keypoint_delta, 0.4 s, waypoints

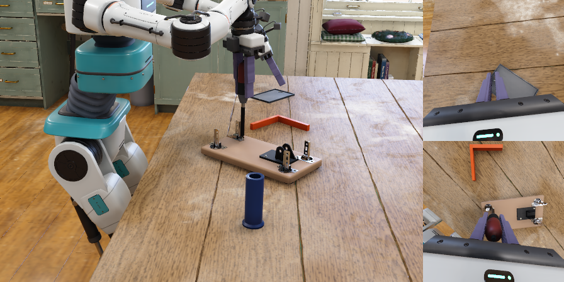R 96 451 1533, 5 100 3, 56 -1 -83, 33. L 269 573 2086, 50 87 -3, -4 -1 -100, 11. Base. Camera 619, 0 36 93, 100 -1 0

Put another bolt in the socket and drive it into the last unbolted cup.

R497500499518500474482500529 L500500500 B499500500
